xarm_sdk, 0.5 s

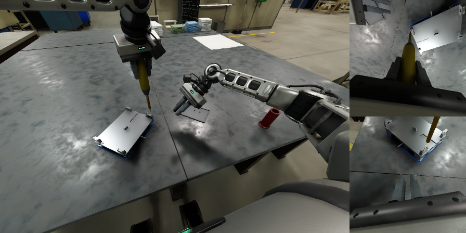R 476 -154 87, -3 71 -71, 96 22 18, 13. L 522 -42 259, 30 5 -95, -18 98 -1, 34. Base. Head -18 47. Camera 116 -25 461, 65 -21 -73, -31 -95 0
right.set_servo_cartesian([475.7, -154.2, 87.0, 165.9, -43.1, 112.8])
right.set_gripper_position(100)
left.set_servo_cartesian([522.5, -41.8, 258.7, -179.6, 17.7, -169.3])
left.set_gripper_position(260)
base.move(0.0, 0.0, 0.0)
head.move(-18.2, 46.9)

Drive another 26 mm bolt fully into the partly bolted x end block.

right.set_servo_cartesian([519.9, -236.7, 64.0, 170.7, -15.4, 126.9])
right.set_gripper_position(85)
left.set_servo_cartesian([523.4, -42.2, 258.7, -179.6, 17.8, -169.3])
left.set_gripper_position(0)
head.move(-18.1, 46.9)
